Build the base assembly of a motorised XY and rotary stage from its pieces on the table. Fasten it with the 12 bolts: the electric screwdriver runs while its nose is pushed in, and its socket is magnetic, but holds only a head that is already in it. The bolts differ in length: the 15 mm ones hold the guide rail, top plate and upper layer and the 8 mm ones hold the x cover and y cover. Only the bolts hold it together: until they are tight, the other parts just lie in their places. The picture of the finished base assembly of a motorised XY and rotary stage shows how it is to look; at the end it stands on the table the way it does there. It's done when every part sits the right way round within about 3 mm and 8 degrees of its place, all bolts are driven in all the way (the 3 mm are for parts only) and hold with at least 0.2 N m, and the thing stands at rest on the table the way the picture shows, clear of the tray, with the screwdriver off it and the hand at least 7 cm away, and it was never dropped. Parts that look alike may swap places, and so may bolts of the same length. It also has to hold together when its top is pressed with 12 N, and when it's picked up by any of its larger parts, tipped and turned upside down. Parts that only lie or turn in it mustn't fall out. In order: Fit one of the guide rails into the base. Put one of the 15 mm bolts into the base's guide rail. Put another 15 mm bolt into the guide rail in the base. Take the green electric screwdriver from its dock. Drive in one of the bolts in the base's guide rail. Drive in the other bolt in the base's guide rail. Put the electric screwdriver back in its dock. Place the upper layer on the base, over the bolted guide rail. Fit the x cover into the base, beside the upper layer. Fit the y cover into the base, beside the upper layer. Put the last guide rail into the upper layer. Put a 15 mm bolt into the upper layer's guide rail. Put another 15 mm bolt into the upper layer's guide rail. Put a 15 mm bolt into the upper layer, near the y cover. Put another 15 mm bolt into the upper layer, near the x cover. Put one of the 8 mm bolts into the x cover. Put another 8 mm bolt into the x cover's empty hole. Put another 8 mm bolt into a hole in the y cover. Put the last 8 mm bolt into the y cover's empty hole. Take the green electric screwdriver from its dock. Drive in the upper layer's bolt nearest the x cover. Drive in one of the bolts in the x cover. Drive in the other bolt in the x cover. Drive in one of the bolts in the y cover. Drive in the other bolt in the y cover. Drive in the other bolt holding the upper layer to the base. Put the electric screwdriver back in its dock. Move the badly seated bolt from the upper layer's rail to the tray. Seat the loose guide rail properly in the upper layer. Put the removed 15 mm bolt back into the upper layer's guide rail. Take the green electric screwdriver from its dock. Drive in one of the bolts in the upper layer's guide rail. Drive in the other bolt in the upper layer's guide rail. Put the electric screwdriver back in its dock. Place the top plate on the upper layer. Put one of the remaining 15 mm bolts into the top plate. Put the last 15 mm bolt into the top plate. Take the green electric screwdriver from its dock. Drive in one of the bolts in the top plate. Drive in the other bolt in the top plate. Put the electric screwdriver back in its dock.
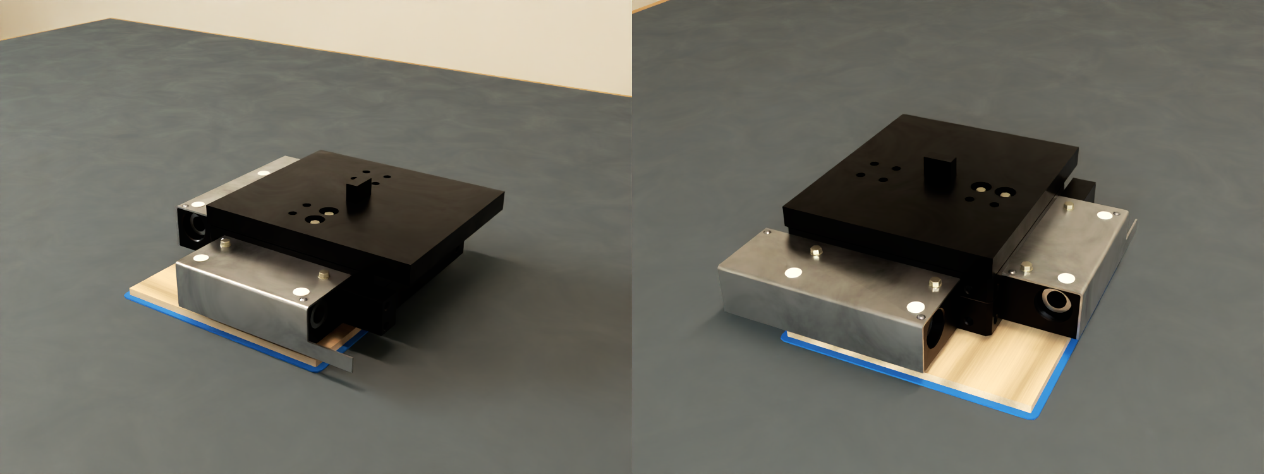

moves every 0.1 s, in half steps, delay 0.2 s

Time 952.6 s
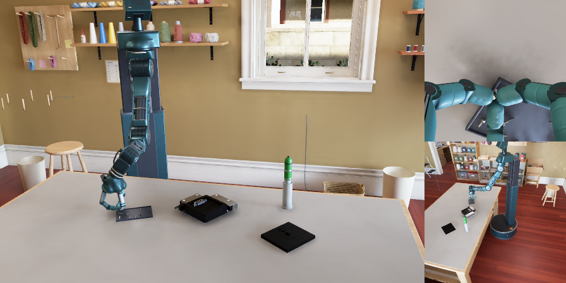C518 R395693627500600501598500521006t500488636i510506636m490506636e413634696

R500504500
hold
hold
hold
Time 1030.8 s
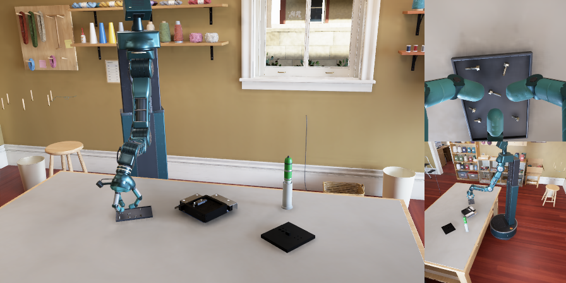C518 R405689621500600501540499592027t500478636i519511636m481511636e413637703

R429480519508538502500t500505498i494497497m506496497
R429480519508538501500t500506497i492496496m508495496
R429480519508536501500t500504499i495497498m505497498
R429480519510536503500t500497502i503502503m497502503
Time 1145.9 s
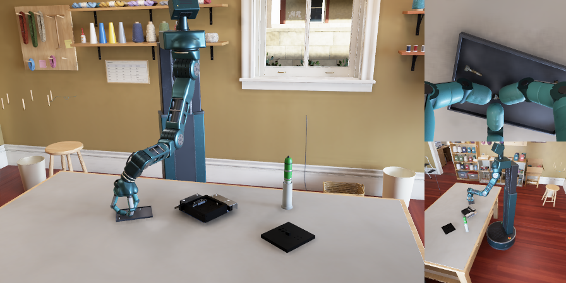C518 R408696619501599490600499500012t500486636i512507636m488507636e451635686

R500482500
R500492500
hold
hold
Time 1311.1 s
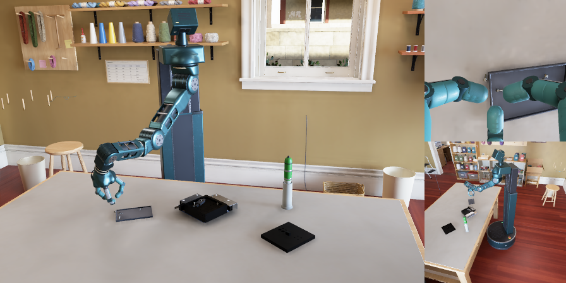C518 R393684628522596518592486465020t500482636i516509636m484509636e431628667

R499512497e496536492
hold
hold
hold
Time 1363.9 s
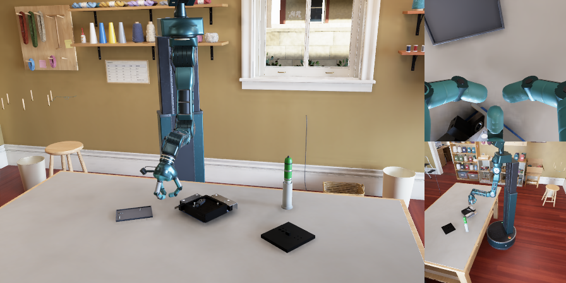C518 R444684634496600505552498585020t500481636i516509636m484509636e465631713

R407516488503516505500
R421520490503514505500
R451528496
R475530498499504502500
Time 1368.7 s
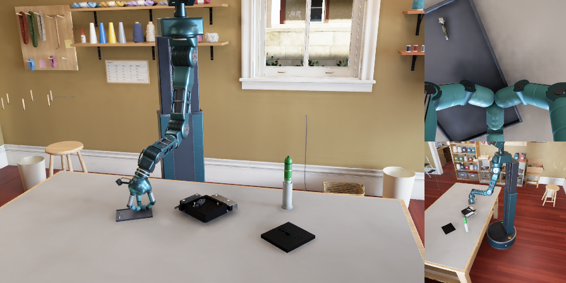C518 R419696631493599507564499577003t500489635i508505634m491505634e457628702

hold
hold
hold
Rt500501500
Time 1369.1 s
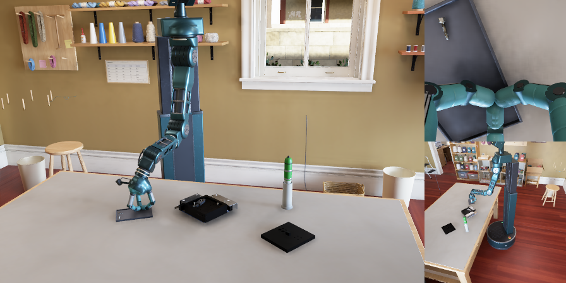C518 R419696631493599507564499577002t500490635i508504635m492505634e457628702

R501500496m501499500
R502500488
R503498480
R501500477
R501500477i498499499
R503500480
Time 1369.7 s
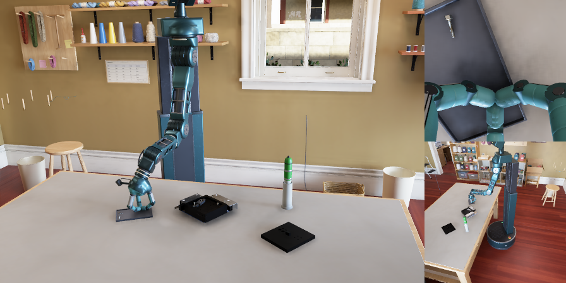C518 R419696629493599508564499577001t500491635i508504635m492504635e457627700

R503500484
hold
Ri499500499
Rt500498501i502501501m499501501
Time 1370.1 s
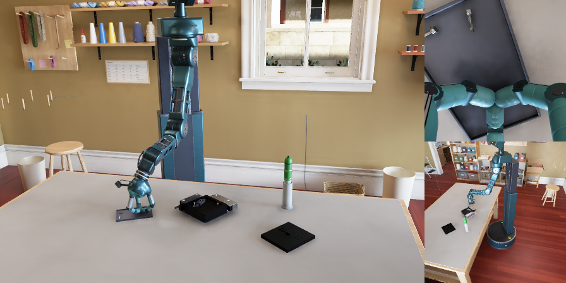C518 R420696625493599508564499577001t500491635i507504635m492504635e456625696

Rt500496501i504502501m496502501
Rt500495501i505503501m495503501
Rt500496501m496502501
Rt500497501
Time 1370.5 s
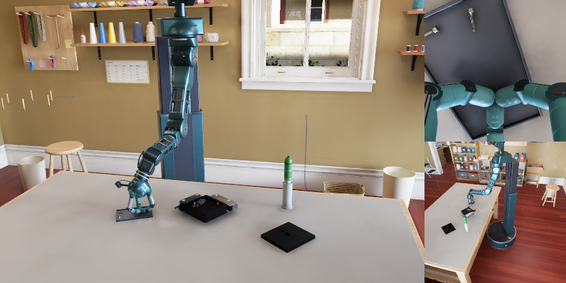C518 R420696625493599507564499577004t500489635i509505636m491505635e456625696

R500498500t500497501
R500494500t500498501
R498486499t500494500i505503500m495503500
R500480500t500494499i507504500m493504500
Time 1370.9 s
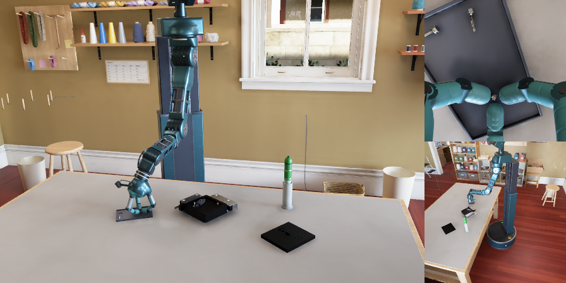C518 R420696625493599507564499577013t500485636i512507636m488507636e456625696

R500480500
Rt500498500
hold
hold
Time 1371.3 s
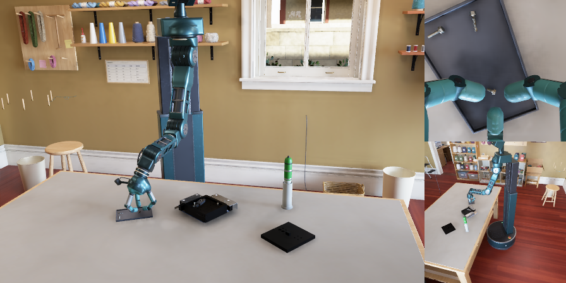C518 R420692625493599507564499577025t500478636i518510636m482510636e456626696

hold
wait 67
R500494500500506500500
R500486500498514499500t500501500i499500500m501500500
R500484500494530498500
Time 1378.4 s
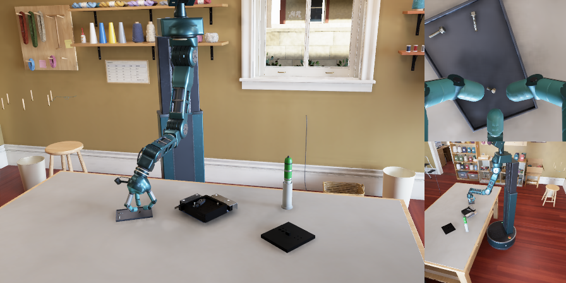C518 R420692625493599508564499576028t500478636i519511636m481511636e456626696

R499492502491546497500
R499496502488556498500
R500496500488560498500
R500496500489564496500t500501499i498499499m501499499
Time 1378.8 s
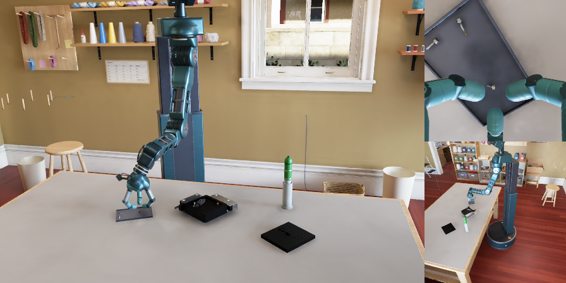C518 R420690625496600504581501558026t500479636i519511636m481511636e456625696

R501496498489564496500t500503498i496498498m504498498
R500496500489564496500t500505497i493496496m507496496
R500496500489564496500t500506497i492496495m508496495
R500496500489564496500t500504499i496497498m504498498
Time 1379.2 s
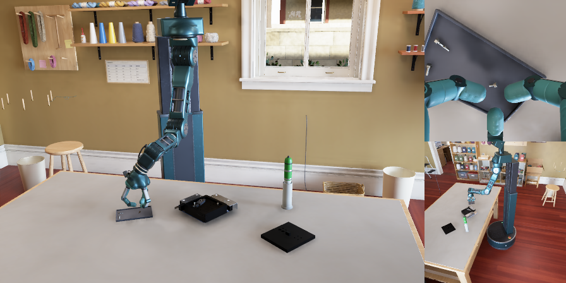C518 R420689625499600496598502518022t500480635i516509635m483510635e457624694

R501496498488562498500t500497503i504502504m496502504
R502496501488564498500
R502496501489564496500t500497503
R500496500487564496500t500499501
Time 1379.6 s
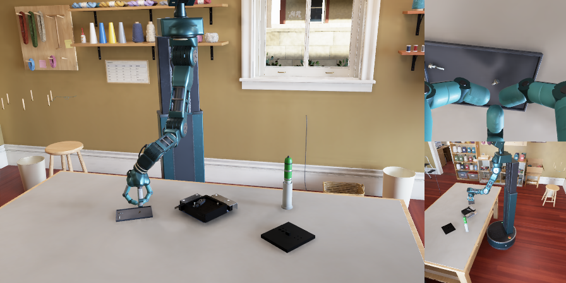C518 R419688625497599488596500473015t500483635i513508634m486508634e456623690

R500498500487562496500t500501500
R500500500489560496500
R501502498491556497500
R502514501492544497500
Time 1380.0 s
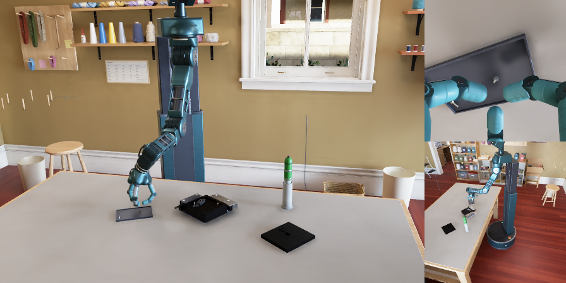C518 R420688625493598481575493434021t500481637i516509636m484509636e455621687

R500526500494526498500
R499526502498512499500
hold
hold
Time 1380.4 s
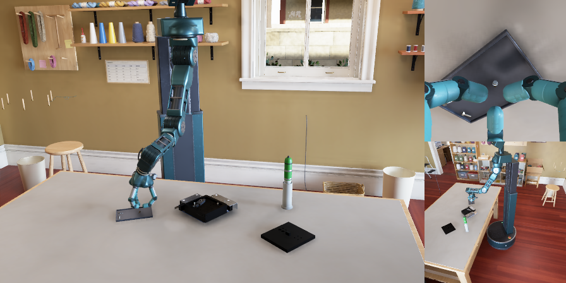C518 R419691625489597479554488417020t500482636i516509637m484509636e454620685

hold
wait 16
R500502500t500503500i497498500m503498500
R500506500500498500500t500505500i496497500m504498500
R500508500498496499500m504498500
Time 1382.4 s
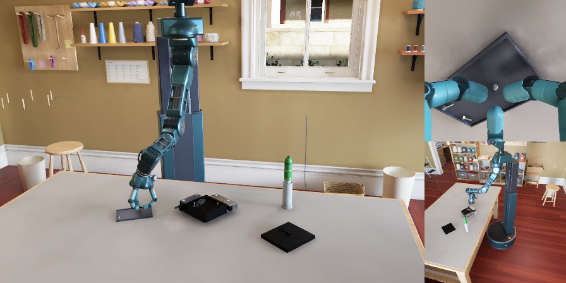C518 R419692625488597479554488416020t500482636i516509637m484509636e454619684

R500512500498494499500t500501499i498499499m502499499
R500514500t500502498i496498497m504498497
R500514500t500503498i496497497m504498497
R501510498
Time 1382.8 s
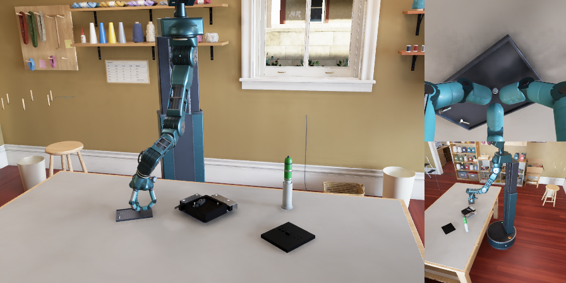C518 R420694625489597478556487418011t500486636i512507636m488507636e454620685

hold
R500502500t500501500i499499500m502499500
R500500500t500498502i503501503m498501503
hold
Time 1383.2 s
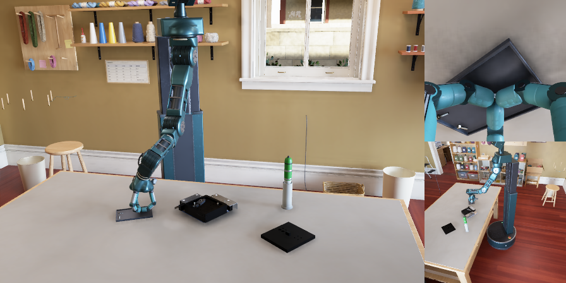C518 R420696624489597478556487418003t500489634i508505634m491505633e454619684

hold
hold
R500502500
hold
R500502500
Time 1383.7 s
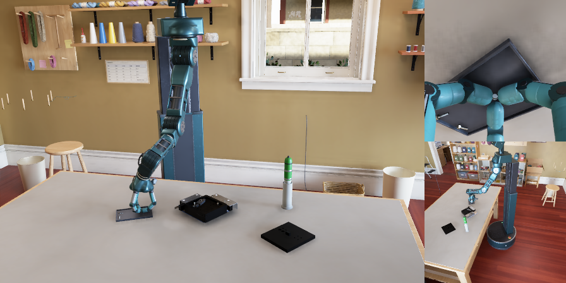C518 R420696625489597478556487418008t500487636i511506636m489506636e454619684

R500502500
hold
Rt500505500i496498500m504498500
hold
Rt500505500i496498500m504497500
R500502500t500500499i499500500m501500500
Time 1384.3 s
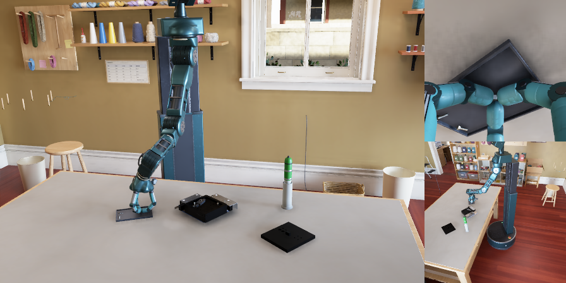C518 R420696625489597478556487418004t500490636i509505636m491505637e454619684

R500504500t500501498i497498497m502499498
Rt500502498i496497496m503498497
hold
hold
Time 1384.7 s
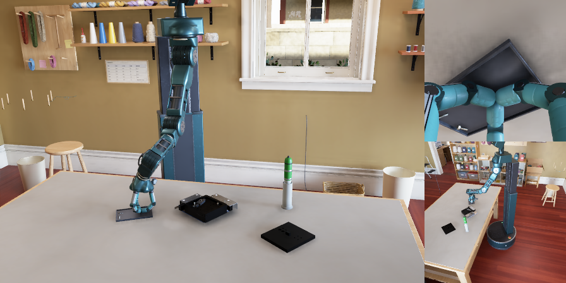C518 R420696624489597478556487418001t500491636i508505636m493504635e454619684

Ri496498498
hold
hold
R500500500t500503498
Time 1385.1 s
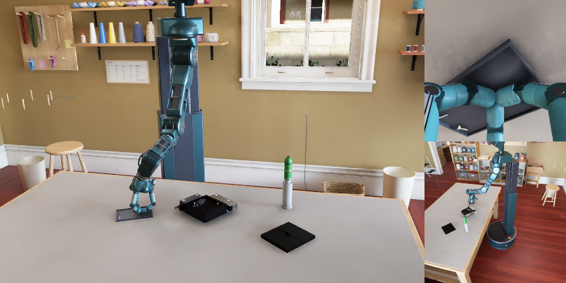C518 R420696624489597478556487418001t500491636i508505636m493504635e454619684

R500496500m502499499
R500492500
R500490500
R499490502
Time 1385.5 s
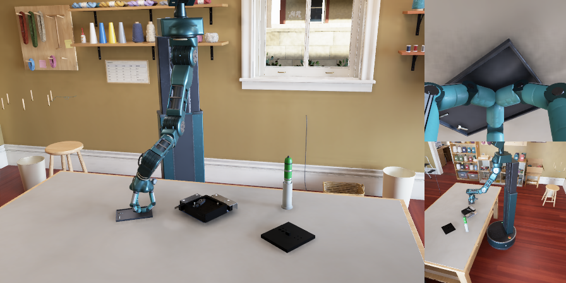C518 R420696624489597478556487418001t500491636i508504636m493504635e454619684

Rm502498499
R500498500
hold
Ri497498497
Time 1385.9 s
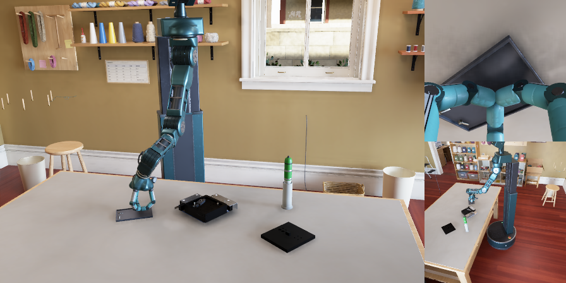C518 R419694625489597478556487418001t500491636i508504636m493504635e454620684

hold
hold
hold
R500496500502498501500
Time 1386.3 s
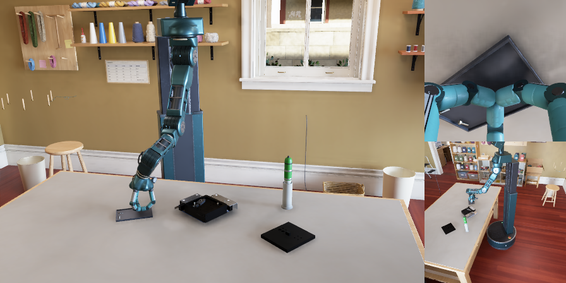C518 R420694625489597478556487418001t500491636i508504636m492504636e454619684

R502486501502492501500
R503482497504486501500
R506488496506476502500
R508494494508468503500
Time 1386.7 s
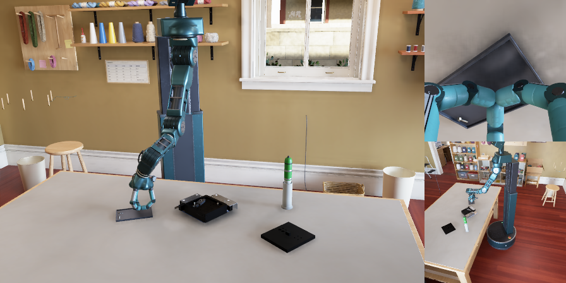C518 R420692624490597478559488420001t500491636i508504636m492504636e454620685

R510498495508464503500
R508498494508464503500
R507500492508464503500
R509500492508464503500
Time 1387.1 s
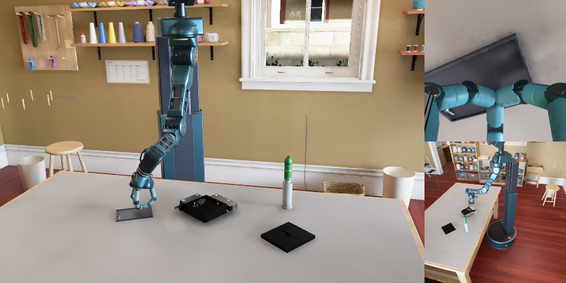C518 R421691623493598482575493435001t500491636i508504636m492504636e455620685

R509498492508464503500
R509498492508464503500
R509498492509464503500
R509498492509464503500
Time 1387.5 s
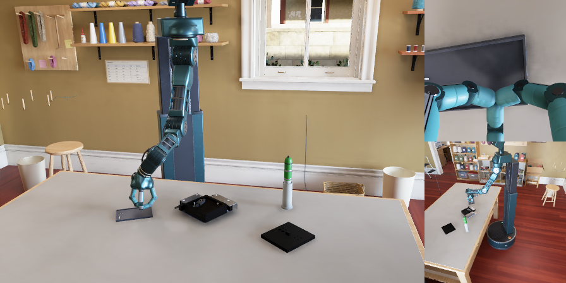C518 R423691622495599486590498456001t500491636i508504636m492504636e457621686

R509498492508462503500
R508498494508462503500
R510500495508464503500
R510500495508464503500
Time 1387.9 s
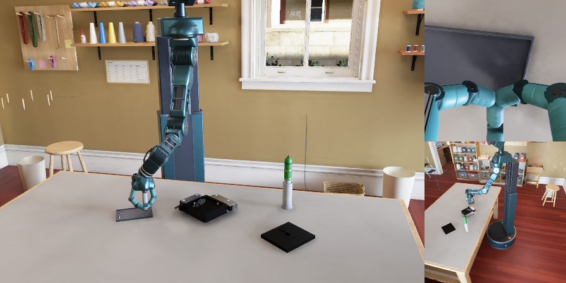C518 R425691621497600491598502481001t500491636i508504636m492504636e458621686

R509500492508464503500m502498499
R509498492508464503500m502498499
R509498492508464503500m502498499
R511498493508464501500m502498499
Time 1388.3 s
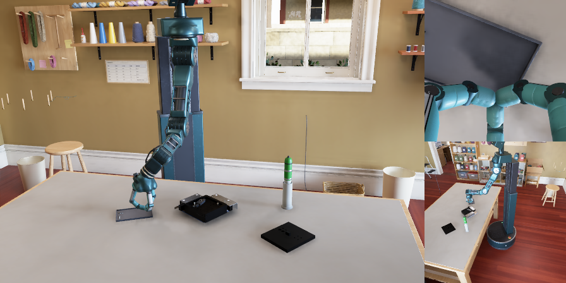C518 R427691620496600496600504507001t500491636i508504636m492504636e459621687

R511498493508464501500m502498499
R509500492508466503500m502498499
R508504494506470502500m502498499
R508510494504478501500m502498499
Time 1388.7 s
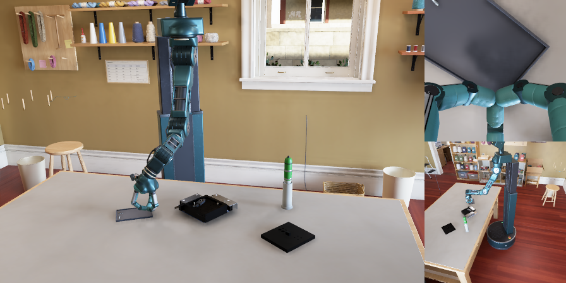C518 R429690618495600501595504532001t500491636i508504636m492504636e460622687

R508520496502486501500m502498499
R508526496502494501500m502498499
R505520497m502498499
R506510496m502498499
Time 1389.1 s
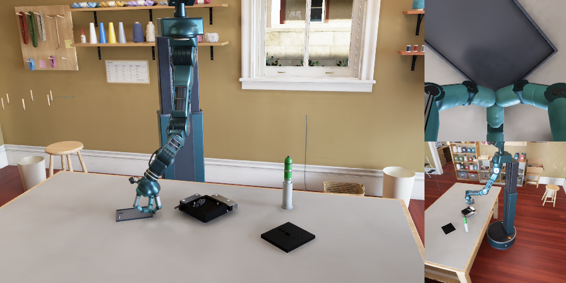C518 R430693617494600504589504546001t500491636i508504636m492504636e460622687

R508504496m502498499
R508502496m502498499
R505500497m502498499
Rm502498499
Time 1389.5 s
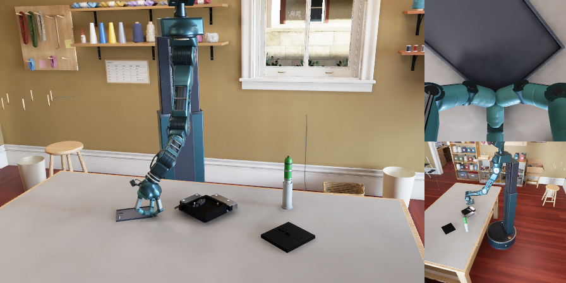C518 R432695616494600504589504546001t500491636i508505636m493504636e460621686

R503500499499500497500m502498499
R503500499497500495500m502498499
R503500499496500494500m502498499
R503500499496500494500m503498498
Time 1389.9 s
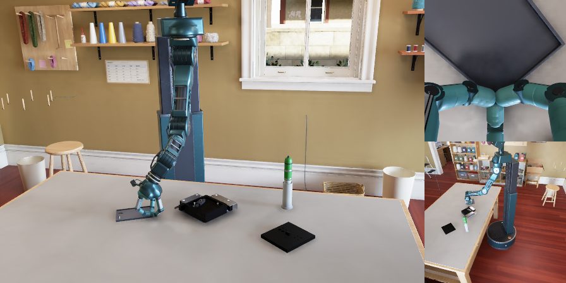C518 R432695616495600503589503546001t500491636i508505636m493504636e461621685

R503500497497500495500m503498497
R503500497497500497500i497498498
R503500497499500497500m504498497
R503500499499500497500
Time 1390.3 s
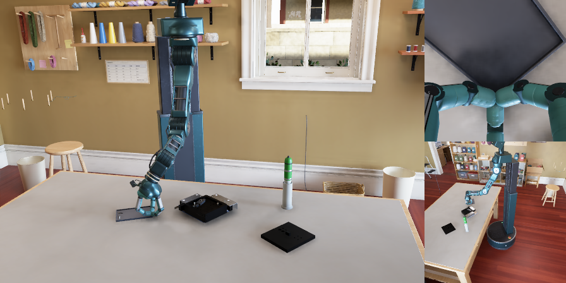C518 R433695616499600501589501546001t500492635i508504636m493504636e460622687

hold
Rm504498496
hold
hold
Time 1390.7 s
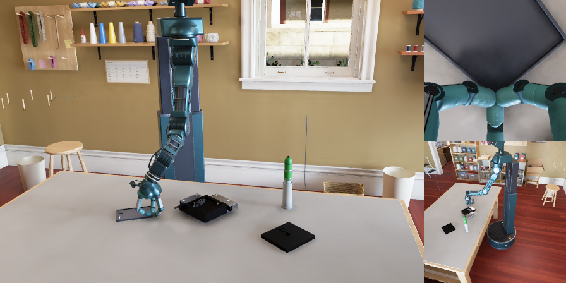C518 R433695615500600500589500546001t500492635i508505636m493504636e460622687

hold
Ri497498499
hold
Rt500502499i498499499
Rt500501499i499499500m503498497
Rm502499497
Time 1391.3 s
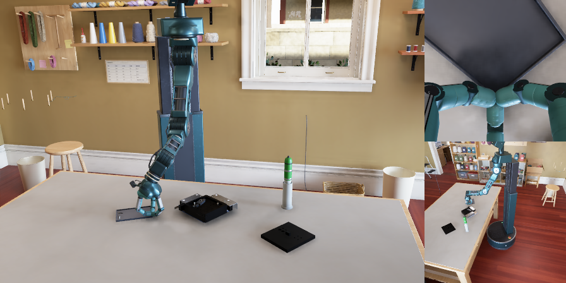C518 R433695615500600500589500546001t500492635i508505636m493504636e460622687

Rt500501500m502499498
R501500498i499500500m501499499
Rt500501500m501500500
Rt500499500i501500500m499500500
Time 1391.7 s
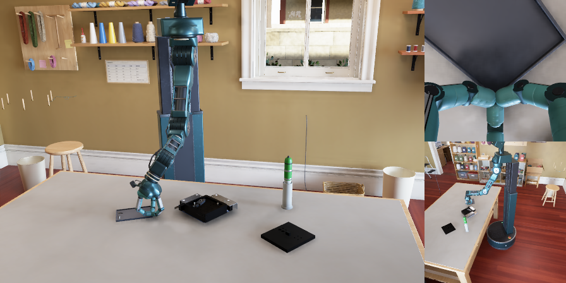C518 R433695615500600500589500546001t500492635i508505636m492504636e460622687

Rt500498500i502501500m498501500
Rt500497500i502501500
Ri502501500m498501500
hold
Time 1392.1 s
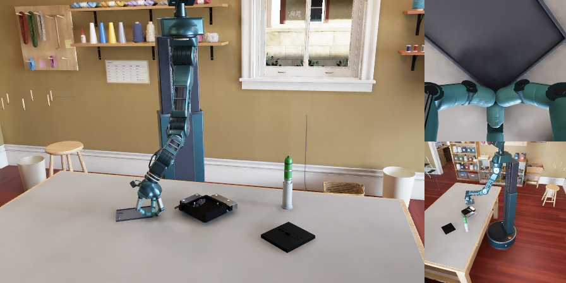C518 R433695615500600500589500546003t500490636i509505636m491505637e460622687

hold
Rm499501500
R499502502t500499501
R499504502i501500501
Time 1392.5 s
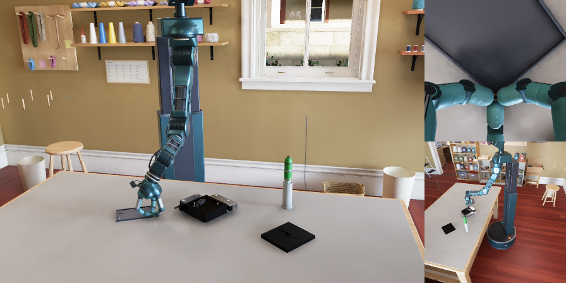C518 R433695615500600500589500546006t500489636i510506636m490506637e460622687

hold
hold
hold
hold
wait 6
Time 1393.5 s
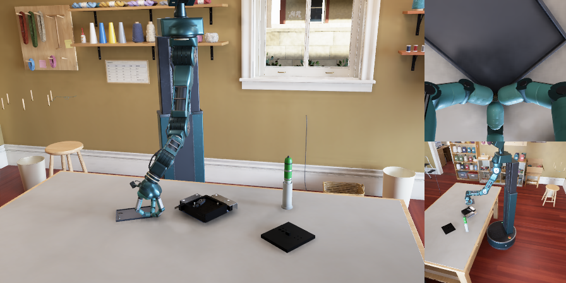C518 R433695615500600500589500546008t500488636i511506637m489506637e460622687

hold
Rt500501500i499499500m501499500
Rt500505500i496497500m505497500
hold
Rt500505500i495497500m505497500
Rt500501499i498499498m502499498
Rt500502497i495497495m504498495
Rt500503496m505497494
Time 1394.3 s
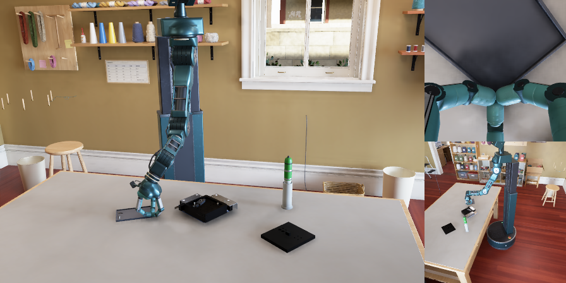C518 R433695615500600500589500546001t500491637i508505638m492505638e460622687

Rm504498497
Rt500502499i497498498
R500500500
R500498500
